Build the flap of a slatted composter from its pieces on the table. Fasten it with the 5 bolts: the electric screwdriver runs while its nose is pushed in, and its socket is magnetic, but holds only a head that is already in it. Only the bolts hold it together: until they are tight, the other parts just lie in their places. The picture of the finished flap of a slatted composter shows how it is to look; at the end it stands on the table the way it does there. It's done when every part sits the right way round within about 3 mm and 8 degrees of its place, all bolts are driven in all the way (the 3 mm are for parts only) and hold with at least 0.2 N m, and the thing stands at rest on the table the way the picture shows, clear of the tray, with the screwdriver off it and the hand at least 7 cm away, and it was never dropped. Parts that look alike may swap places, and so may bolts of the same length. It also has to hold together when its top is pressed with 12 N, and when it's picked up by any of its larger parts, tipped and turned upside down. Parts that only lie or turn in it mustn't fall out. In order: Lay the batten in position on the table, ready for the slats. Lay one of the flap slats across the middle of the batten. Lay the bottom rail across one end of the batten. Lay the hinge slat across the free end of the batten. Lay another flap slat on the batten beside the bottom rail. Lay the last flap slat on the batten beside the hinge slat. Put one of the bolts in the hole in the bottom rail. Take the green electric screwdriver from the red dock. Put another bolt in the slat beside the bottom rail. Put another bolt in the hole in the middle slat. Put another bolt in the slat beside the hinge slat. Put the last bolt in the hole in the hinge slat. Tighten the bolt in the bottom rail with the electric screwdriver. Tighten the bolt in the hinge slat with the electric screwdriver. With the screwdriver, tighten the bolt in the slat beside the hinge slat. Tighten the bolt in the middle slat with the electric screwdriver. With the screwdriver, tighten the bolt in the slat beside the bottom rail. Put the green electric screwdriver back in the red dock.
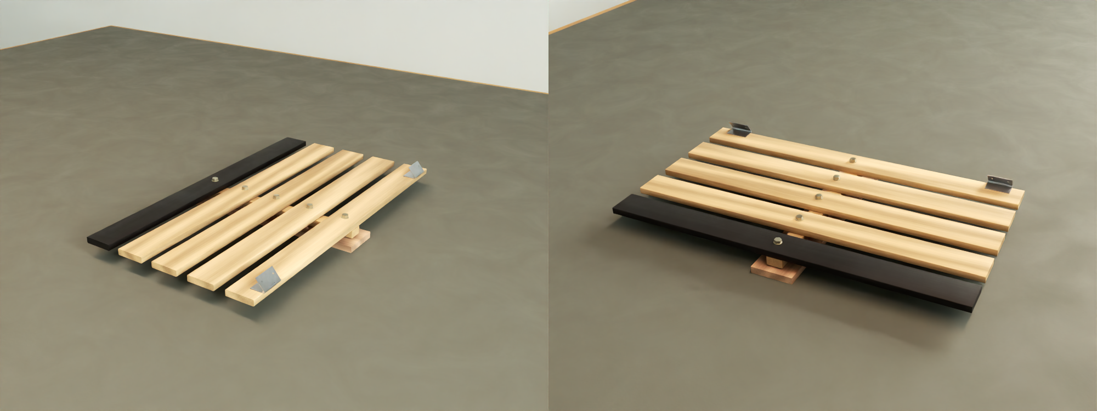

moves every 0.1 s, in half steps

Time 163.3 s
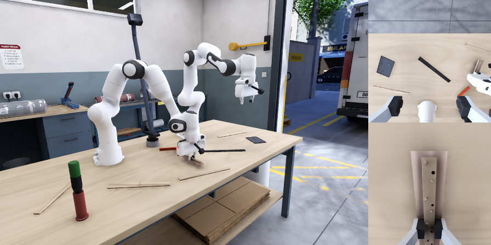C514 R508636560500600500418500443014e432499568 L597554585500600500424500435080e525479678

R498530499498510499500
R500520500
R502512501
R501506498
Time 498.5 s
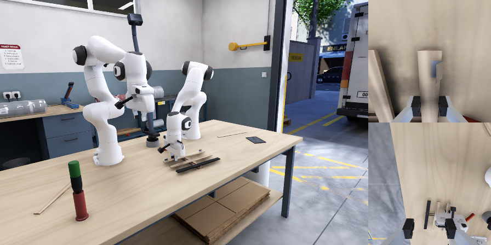C514 R448556491500600500435500576046e369477578 L481637564497600498445500583026e524503633

hold
L498502499
hold
L498502499
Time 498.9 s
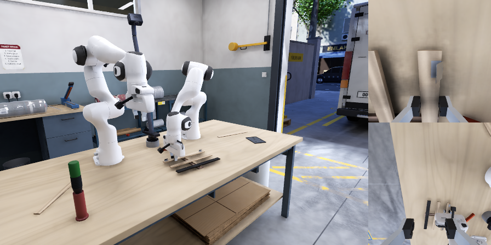C514 R448556491500600500435500576046e369477578 L481637564497600498445500583026e523503633

hold
L502500501
L502500501499500502500
L502500501
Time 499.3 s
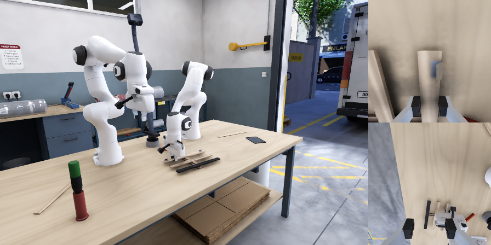C514 R448556491500600500435500576046e369477578 L481637564497600498445500583026e524503633

L499500502
L497500501
L498500499
hold
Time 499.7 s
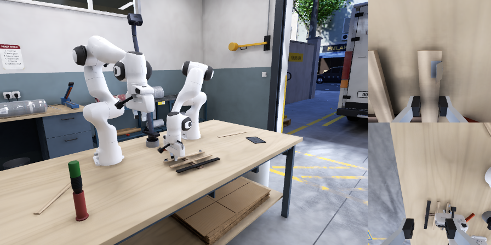C514 R448556491500600500435500576046e369477578 L481637564497600498445500583026e524503633

L501500498
hold
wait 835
L500500500500500500515
L500500500500500500509
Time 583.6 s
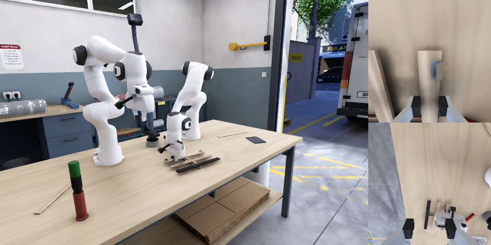C514 R448556491500600500435500576046e369477578 L481637564497600498445500583026e524503632

hold
hold
hold
R491504499 L500490500
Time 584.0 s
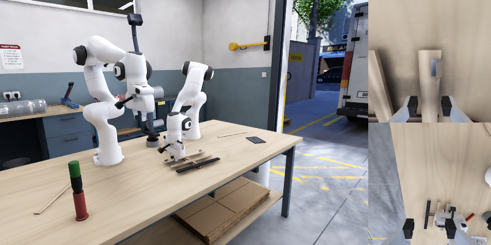C514 R448556491500600500435500576046e369477578 L481637564497600498445500583035e524503632

R477512495500498500500 L498476499500500500527
R455526489500494500500 L509452501501502498500
R438538483500488500500 L525432509
R424548479500484500500 L551422513502506497500
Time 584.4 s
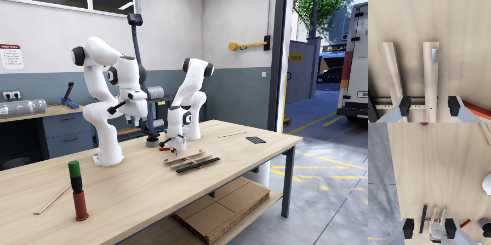C514 R438562489500600500431500572046e367477579 L484626565498600498446500584061e525498639

R419550475500482500500 L574428520503512495500
R413552477500480500500e477504500 L593438525504514493500
R409554476500480500500 L600444524504514493500
R407556475500480500500 L601450523504516493500
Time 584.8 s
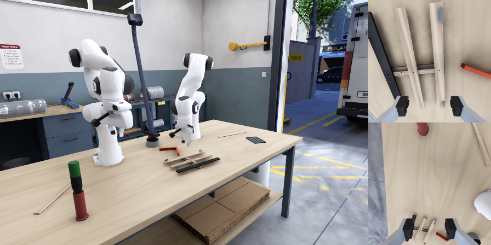C514 R420573484500600501421500561046e362478579 L503613570502600499455501589062e526487653

R407556475499480502500 L601454523503516495500
R409556476499480502500 L603454524505516496500
R413554477499480502500 L604450527507516497500
R414554475499480502500 L604450527506518499500
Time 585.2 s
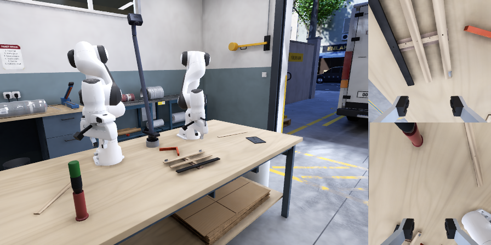C514 R401584479500600500412500548046e362478577 L523603575504600502467500594062e522481666

R413556474499480502500 L604450527504518498500
R408560474500480500500 L606452530504518500500
R405558474498480499500 L607454533504518500500
R405554474497480501500 L604460537503518502500
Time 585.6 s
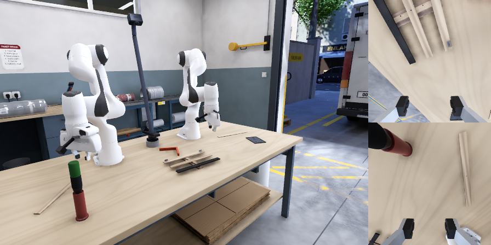C514 R382596474501600501406501534046e365478570 L545594581504600503480497598062e516479674

R407550475499480502500 L599462542503518502500
R410552475499482502500 L597464548503518502500
R410556475499482502500 L598466554502520504500
R412562476499480502500 L596468557502520504500
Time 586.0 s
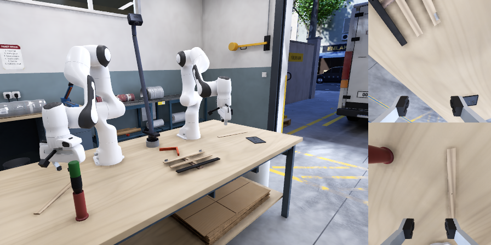C514 R364607469501600501402501520046e373479558 L566586591502600504495496600062e513478679

R412566476498480503500 L593468558501520503500
R420570477498484503500 L586466558501520503500
R434572478499488502500 L584466562501520503500
R455564482499492502500 L581462567499520502500
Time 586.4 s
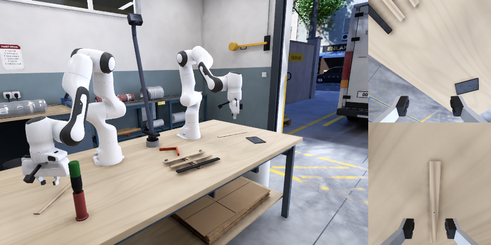C514 R348621464501600501400500508046e384487538 L583579604500600504511496599062e513477683

R477552491 L576458571499520502500
R496532495 L577456574497520501500e488500516
L578458575497522501500
R501502498 L578462572497520501500
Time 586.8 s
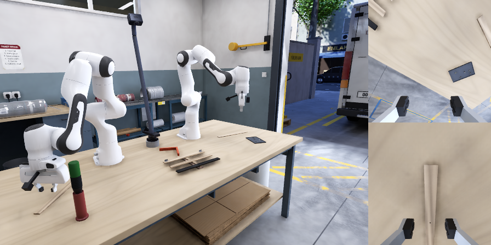C514 R347627464500600500400500507046e386491530 L599571619500600501527499596062e511477687

L574466570497516501500
L563474558498512499500
L546482543500506500500
L526490523
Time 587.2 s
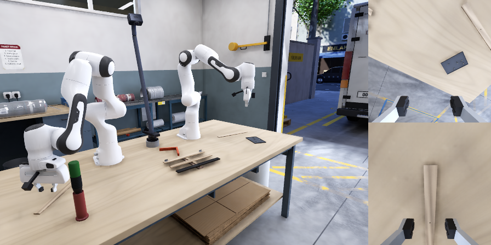C514 R347627464500600500400500507046e386491530 L611565630499600500534500594062e513477689

hold
hold
hold
L500500500
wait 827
L501502503500500500484
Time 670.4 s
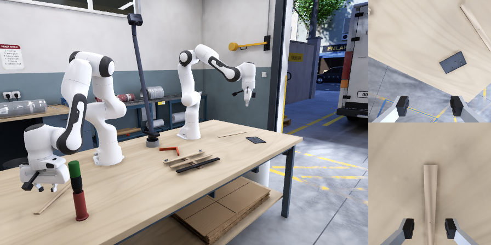C514 R347627464500600500400500507046e386491530 L612565630500600500534500594062e514477689

L503510514500494500500
L505518526500484500500
L506524536500466500500
L507528542500448500500
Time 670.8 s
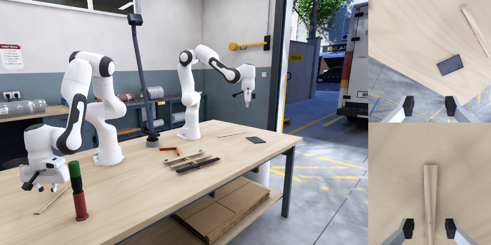C514 R347627464500600500400500507046e386491530 L613569635499600500522500598046e514477689

L507530546500438500500
L503530549500434500500
L504530550501432498500e492500495
L504532550501432498500
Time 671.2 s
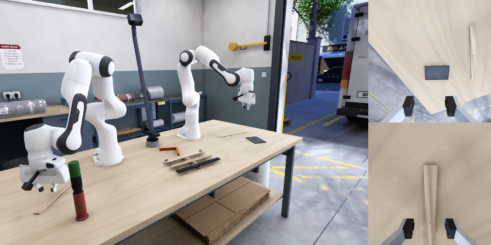C514 R347627464500600500400500507046e386491530 L614575645500600500475500597046e513477689

L505532548500432500500
L507530546500432500500
L504532547500434500500
L503532549500434500500
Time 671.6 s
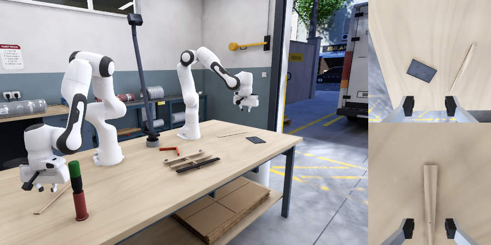C514 R347627464500600500400500507046e386491530 L615581655499600500431500573046e514477688

L504530547500432500500
L505530545501432498500
L507532546501434498500
L507534549500434500500
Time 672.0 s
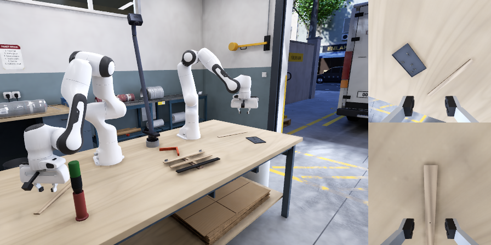C514 R347627464500600500400500507046e386491530 L616588664500600500405500531046e516477688

L504532550500432500500
L504530547500432500500
L507530546500434500500
L507532546502434501500
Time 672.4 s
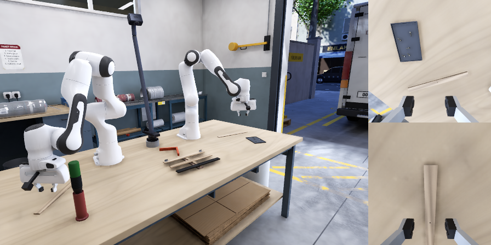C514 R347627464500600500400500507046e386491530 L617594675500600499402500482046e520477688

L509532546502432501500
L507532546500432500500
L505532548501432498500
L503530549501434498500
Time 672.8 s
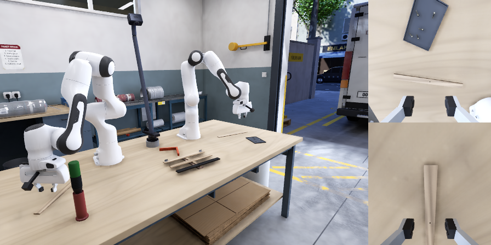C514 R347627464500600500400500507046e386491530 L618601684500600500423500437046e526478690

L503532549500434500500
L504532547500432500500
L506532544500432500500
L509532543500434500500
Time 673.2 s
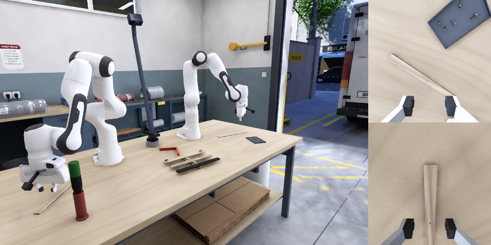C514 R347627464500600500400500507046e386491530 L619608694500600500462500407046e533479692

L508536545500434500500
L505538545500432500500
L503538544500432500500
L502538542500434500500
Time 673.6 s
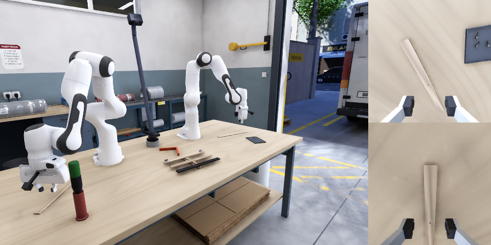C514 R347627464500600500400500507046e386491530 L621615703499600499511500401046e541481695

L504544540501442498500e544518525
L504550540501454498500
L504548528500474500500
L503538514
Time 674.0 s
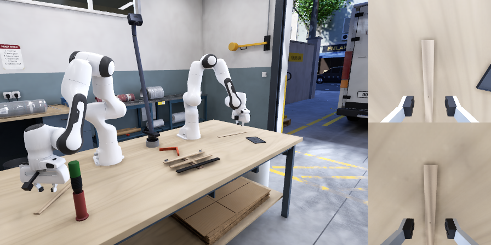C514 R347627464500600500400500507046e386491530 L621625711499600500544500410046e550485700

L501520503
L500506500
hold
L500500500
hold
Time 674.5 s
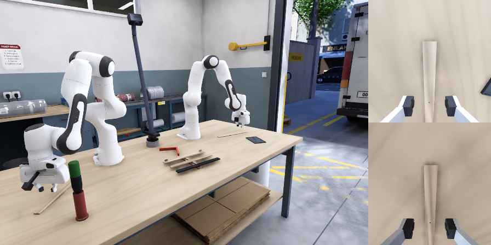C514 R347627464500600500400500507046e386491530 L621627711500600500543500410046e553487701

hold
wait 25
L500508500500500500496
L497522501
L496540500
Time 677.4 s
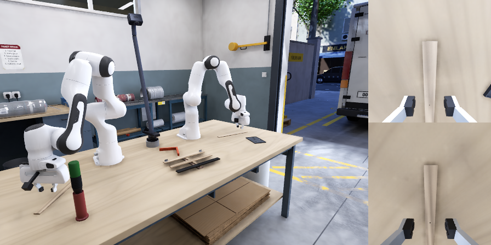C514 R347627464500600500400500507046e386491530 L621630711500600500543500410042e554488701

L497554498
L498556496
L498544499
L500526500
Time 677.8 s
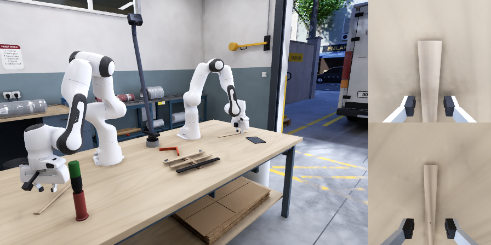C514 R347627464500600500400500507046e386491530 L621640711499600500543500410042e563494703

L502512501
L502504501
hold
hold
L498500499500500500460
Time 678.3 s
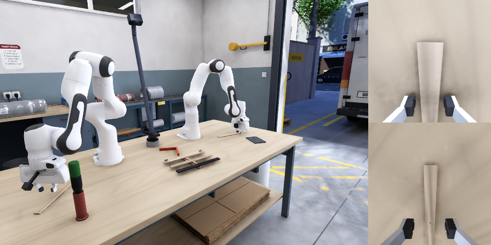C514 R347627464500600500400500507046e386491530 L621641711500600500543500410042e565495703

L500500500500500500460
L500500500500500500460
L500500500500500500467
hold
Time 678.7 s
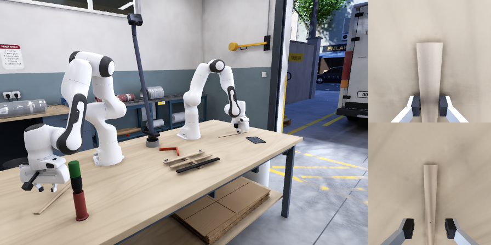C514 R347627464500600500400500507046e386491530 L621641711500600500543500410026e565495703

hold
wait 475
L500492500
L502474501
L500450493502502501500
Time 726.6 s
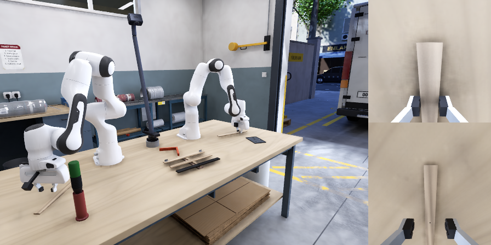C514 R347627464500600500400500507046e386491530 L621638711500600500543500410026e563493702

L492430474507502504500
L484426446515506509500
L481438420528510515500
L473458403537512520500
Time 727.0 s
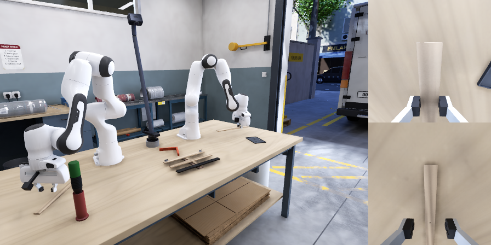C514 R347627464500600500400500507046e386491530 L618625699493599514538516409026e550485694

L470474397538510521500
L468480393533510518500
L470480389527508517500
R500500500 L470478389519506512500
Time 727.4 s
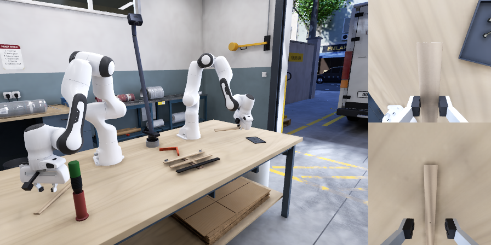C514 R347627464500600500400500507046e386491530 L611620677483592536530540413026e546484684

L468482388511502509500
L466484387502498504500
L469486387494494501500
L472486386486492496500
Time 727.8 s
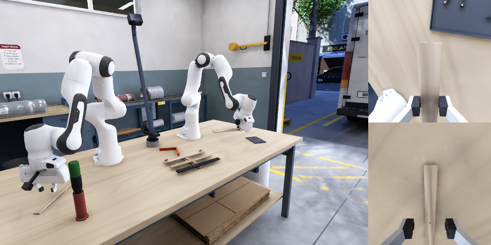C514 R347627464500600500400500507046e386491530 L605617654481591537531541414026e544484678

L471488383479488492500
L470490382472486488500
L469494382465484485500
L473496384459482482500
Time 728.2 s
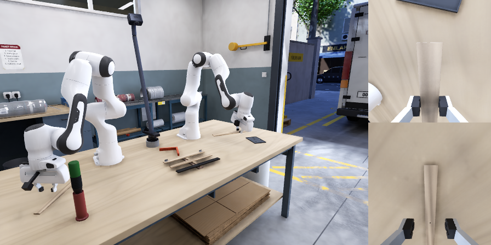C514 R347627464500600500400500507046e386491530 L599615630487598516544520412026e540482676

L477498385458480481500
L478502388458480481500
L476502386458482481500e510508480
L475502385459482479500
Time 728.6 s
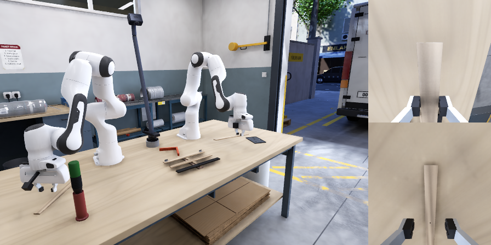C514 R347627464500600500400500507046e386491530 L594615607501599486556488418026e538483672

L471498383462482481500
L463500385468486483500
L453500391476488485500
L438502403483490489500
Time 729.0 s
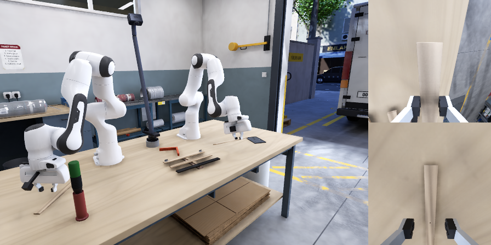C514 R347627464500600500400500507046e386491530 L585615584514594468562467429026e540486663

L424504413489494491500
L412506429497498493500
L403508447507500497500
L399504461513502501500
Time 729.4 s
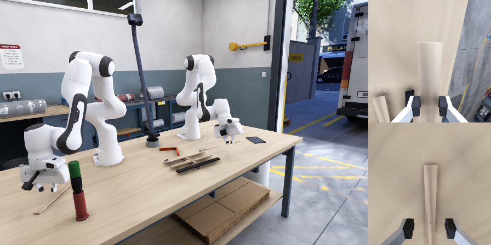C514 R347627464500600500400500507046e386491530 L567616571517594469562465430026e528488652

L394500470523506505500
L392500473531510507500e422498494
L389504474536512510500
L388516475538512512500
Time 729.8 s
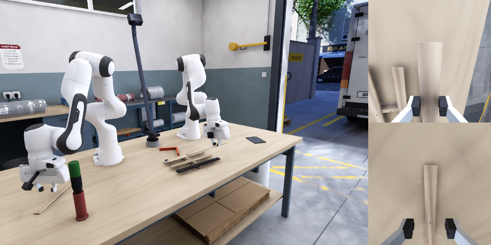C514 R347627464500600500400500507046e386491530 L545617565509599489559486420026e513488650

L395536480532510508500
L412554483524508508500
L447566491
L478564494502502504500
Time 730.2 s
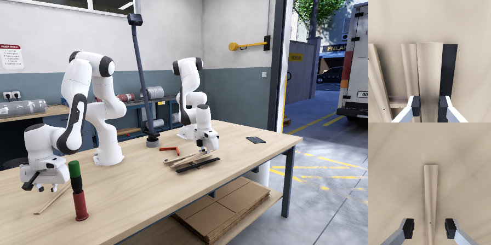C514 R347627464500600500400500507046e386491530 L530628562505600504555500417026e507495642

L494552499
L498534499
L500516500
L502506501
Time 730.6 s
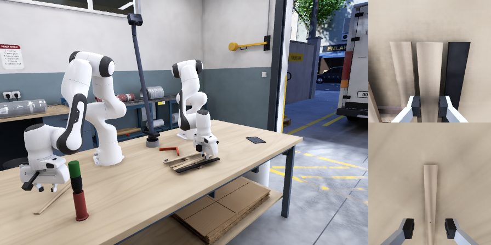C514 R347627464500600500400500507046e386491530 L529634562504600503555500417026e506499636

hold
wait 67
L500502500
L502506501
L502508501
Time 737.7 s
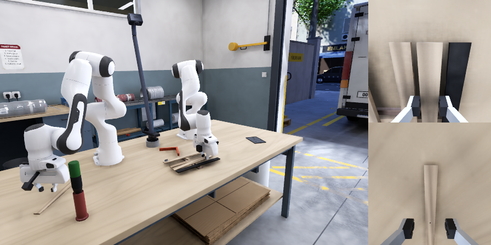C514 R347627464500600500400500507046e386491530 L529635562504600503555500417026e506499636

L500506500
L500504500
hold
L500502500
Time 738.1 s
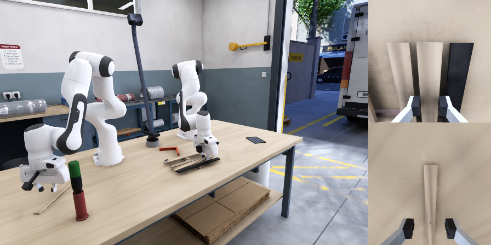C514 R347627464500600500400500507046e386491530 L529636562504600503555500417026e506500636

hold
L499502497
hold
hold
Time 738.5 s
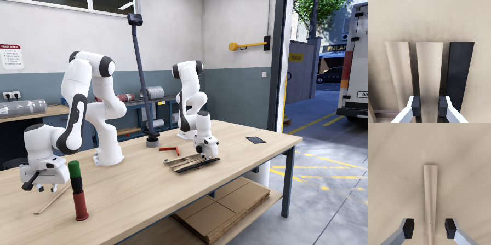C514 R347627464500600500400500507046e386491530 L529636562504600503555500417026e506500635

hold
L502500501
hold
L499500502
hold
hold
L499502502
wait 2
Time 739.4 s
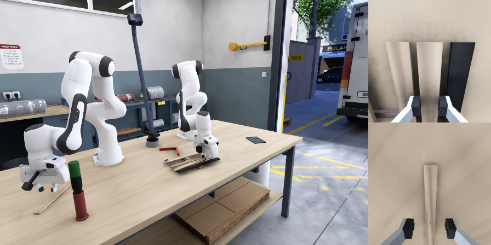C514 R347627464500600500400500507046e386491530 L529636562504600503555500417026e506500635

hold
hold
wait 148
R500502500500500500496
R499514497
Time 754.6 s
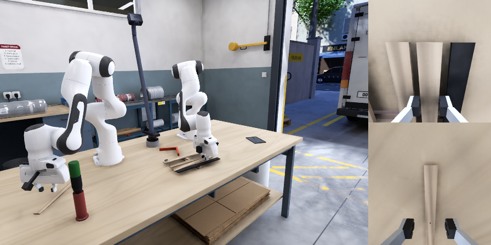C514 R347627463500600500400500507046e386491530 L529637562504600503555500417026e506500635

R497530493
R497546493
R498556496
R498550499500502500500
